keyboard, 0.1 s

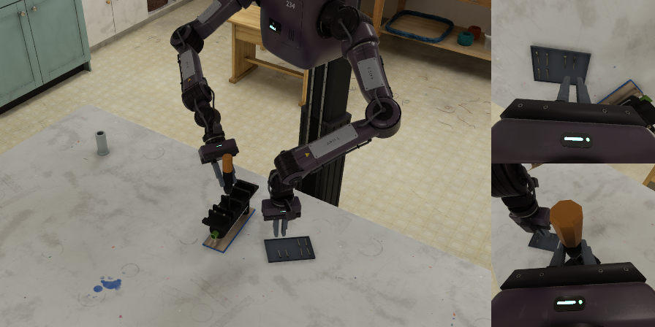R -40 1102 1349, 31 63 -71, -91 0 -40, 28. L 120 1247 1282, 0 100 0, -99 0 -16, 12. Base. Camera 1332, 1 61 79, 100 -1 0

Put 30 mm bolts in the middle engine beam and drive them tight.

R> x27
